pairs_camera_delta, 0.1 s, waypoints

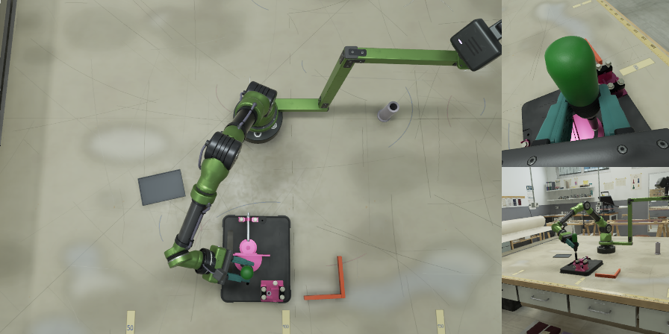R -13 300 1155, 81 31 49, -26 95 -17, 36. Camera 1364, 1 -18 -98

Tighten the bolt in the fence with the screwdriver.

position x=+0 y=+1 z=+10 rotation rx=+0.0 ry=-0.7 rz=+0.0 grip=-15
